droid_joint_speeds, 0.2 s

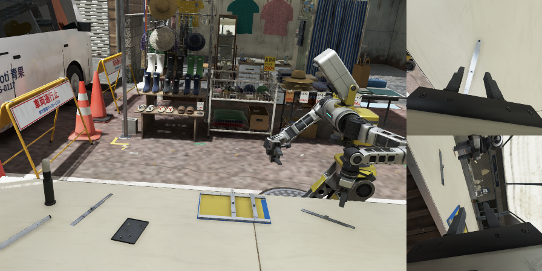R joints 43 7 -63 83 -60 37 -166, 387 211 912, -12 99 1, 2 0 100, 40. L joints 93 129 -96 121 -94 88 142, 163 523 868, 1 0 -100, 51 86 0, 46. Torso joints 345. Base. Camera 731 1838 1608, 3 -94 -34, -100 -5 5

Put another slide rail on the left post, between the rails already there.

[0.00, 0.00, 0.00, 0.00, 0.00, 0.00, 0.00, 0.63, -0.03, -0.08, -0.28, -0.01, -0.13, -0.27, 0.09, 0.58, -0.001, 0.000, 0.000, 0.00]
